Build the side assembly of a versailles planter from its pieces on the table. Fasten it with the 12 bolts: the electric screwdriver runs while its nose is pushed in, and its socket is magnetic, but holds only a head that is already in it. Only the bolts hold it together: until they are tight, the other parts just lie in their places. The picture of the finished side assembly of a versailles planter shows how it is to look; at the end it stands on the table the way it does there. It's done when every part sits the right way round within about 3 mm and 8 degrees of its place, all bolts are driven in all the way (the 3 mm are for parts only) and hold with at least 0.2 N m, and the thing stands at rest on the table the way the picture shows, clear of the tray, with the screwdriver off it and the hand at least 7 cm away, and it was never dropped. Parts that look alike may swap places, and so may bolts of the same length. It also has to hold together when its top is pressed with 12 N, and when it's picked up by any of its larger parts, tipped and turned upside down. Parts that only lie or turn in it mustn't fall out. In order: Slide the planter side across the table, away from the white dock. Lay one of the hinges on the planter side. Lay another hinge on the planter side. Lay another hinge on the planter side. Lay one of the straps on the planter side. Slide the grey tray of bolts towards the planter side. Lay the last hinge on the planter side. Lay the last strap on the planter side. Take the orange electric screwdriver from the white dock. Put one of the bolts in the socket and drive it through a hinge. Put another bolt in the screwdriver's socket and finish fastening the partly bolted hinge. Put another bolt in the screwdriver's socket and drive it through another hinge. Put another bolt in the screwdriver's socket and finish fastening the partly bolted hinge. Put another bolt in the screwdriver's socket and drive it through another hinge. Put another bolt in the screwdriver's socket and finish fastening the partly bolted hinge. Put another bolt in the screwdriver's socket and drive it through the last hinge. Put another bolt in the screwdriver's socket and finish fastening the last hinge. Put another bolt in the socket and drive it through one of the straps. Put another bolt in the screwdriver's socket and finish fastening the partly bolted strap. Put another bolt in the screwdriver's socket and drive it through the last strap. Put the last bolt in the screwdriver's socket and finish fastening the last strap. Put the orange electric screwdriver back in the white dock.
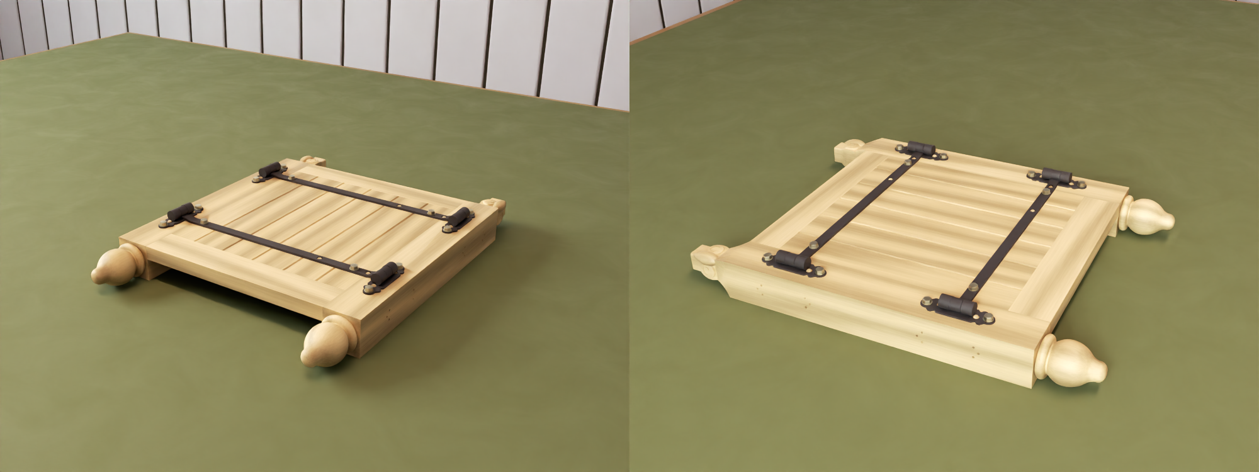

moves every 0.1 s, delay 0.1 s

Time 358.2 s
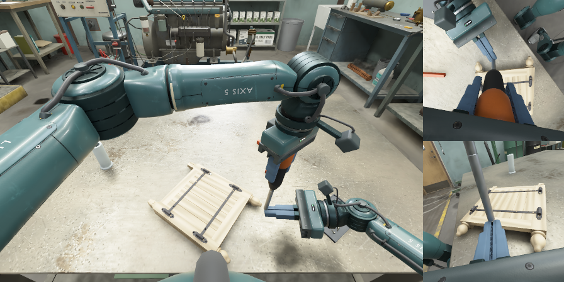C541 R535623320405525518519499598001e614589242 L534584320499600500419499442037e460533310 E500541

L501500500500516500500
L501500500500505500500
hold
hold
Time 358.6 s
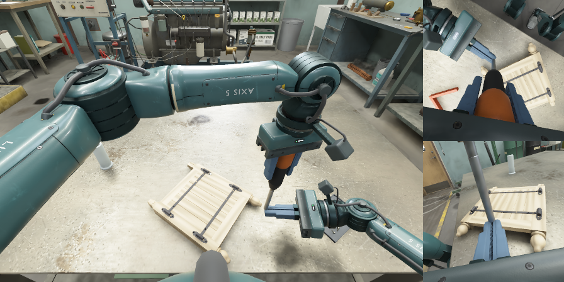C541 R535623320405525518519499598002e614589242 L535584320499600500403499475037e460533310 E500541

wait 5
R500500500500500500514
R500500500500500500507
hold
R500500500
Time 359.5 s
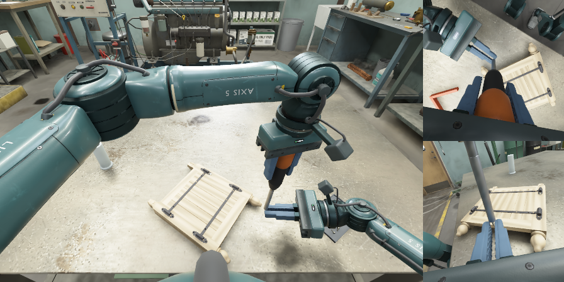C541 R535623320405525518518499598011e614589242 L535584320499600500403499475037e460533310 E500541

hold
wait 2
L500497500
L500494500
L500491500
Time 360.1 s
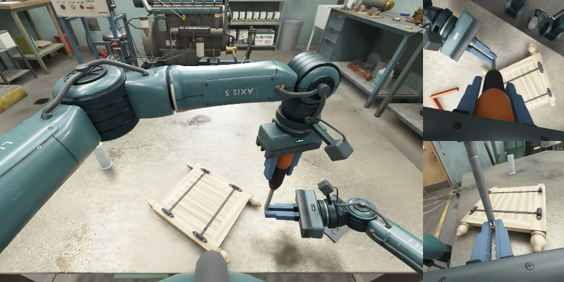C541 R535623320405525518518499598008e614589242 L535584320499600500403499475037e460533310 E500541

L500490500
L500493500
L500496500
hold
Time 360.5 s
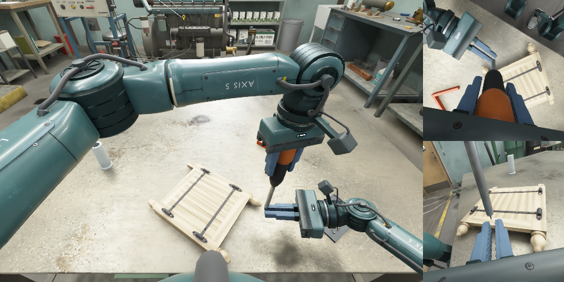C541 R535623320405525518518499598008e614589242 L535581320499600500403499475037e460532310 E500541

hold
hold
hold
hold
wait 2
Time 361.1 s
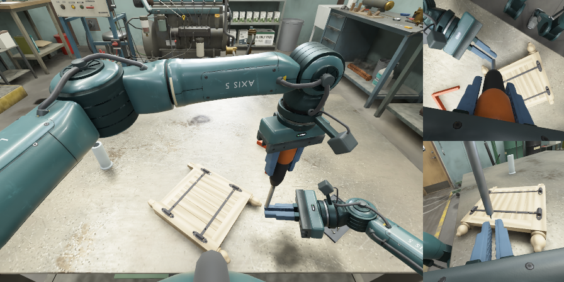C541 R535623320405525518518499598008e614589242 L535581320499600500403499475037e460532310 E500541

hold
hold
hold
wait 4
R503499499 L498499502
